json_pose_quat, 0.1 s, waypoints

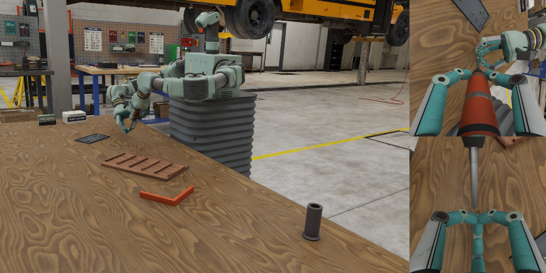R 438 -118 42, 0 67 -74, 87 -37 -34, 0, tips 0 -8 131, 7 4 132, -7 4 132. L 433 -32 144, -2 -65 -76, 18 -75 63, 26, tips 0 22 145, 18 -10 145, -18 -10 145. Base. Camera 1074 1505 502, -54 -80 -27, -83 55 4
{"right": {"position": [0.438, -0.118, 0.042], "rotation": [0.311, -0.808, -0.468, -0.179], "gripper": 0.000, "thumb": [0.000, -0.008, 0.131], "index": [0.007, 0.004, 0.132], "middle": [-0.007, 0.004, 0.132]}, "left": {"position": [0.433, -0.032, 0.144], "rotation": [0.343, 0.935, 0.080, -0.038], "gripper": 0.026, "thumb": [0.000, 0.022, 0.145], "index": [0.018, -0.010, 0.145], "middle": [-0.018, -0.010, 0.145]}, "base": [0.000, 0.000, 0.000]}

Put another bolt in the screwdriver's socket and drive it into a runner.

{"right": {"thumb": [0.000, -0.004, 0.129], "index": [0.004, 0.002, 0.131], "middle": [-0.004, 0.002, 0.129]}, "left": {"position": [0.438, -0.036, 0.143], "rotation": [0.342, 0.935, 0.080, -0.038], "gripper": 0.012, "thumb": [-0.001, -0.006, 0.129], "index": [-0.016, 0.011, 0.116], "middle": [0.020, 0.008, 0.114]}, "base": [0.000, -0.001, 0.000]}
